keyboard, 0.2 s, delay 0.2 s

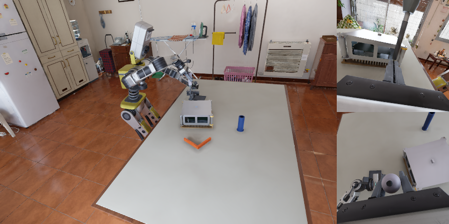R 131 607 1492, 57 81 -12, -20 0 -98, 35. L 123 790 1503, -29 10 -95, -96 0 29, 2. Base. Camera 873, -5 52 85, 100 9 0

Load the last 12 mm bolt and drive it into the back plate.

R> f4 x20 L> z2
